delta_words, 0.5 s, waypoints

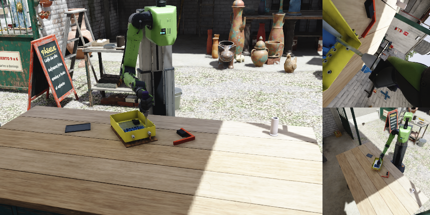R -127 637 1612, -38 15 -91, 92 13 -37, 0, tips 37 64 103, 20 35 73, 6 35 71, -9 30 67. Base. Camera 1590, -1 37 93, 100 3 0

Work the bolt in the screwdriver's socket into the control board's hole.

R up 1 near 1 tipaway 0t498510493i502509479m500509481r499514487
